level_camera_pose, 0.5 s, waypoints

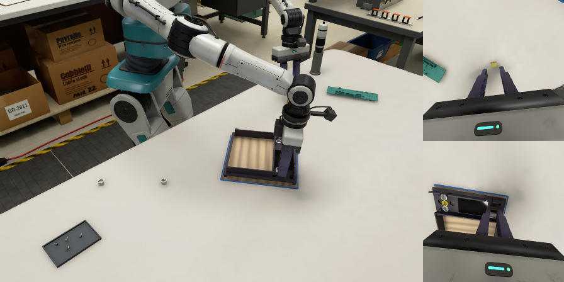R 191 682 758, -6 100 4, -17 3 -98, 18. L 283 673 1189, 5 99 -16, -93 -1 -37, 36. Base. Camera 718, -1 61 79, 100 1 0
R548671440494600504483503402018 L571668547505599484407499463036 B500500500

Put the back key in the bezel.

R547671440499600500483500402009
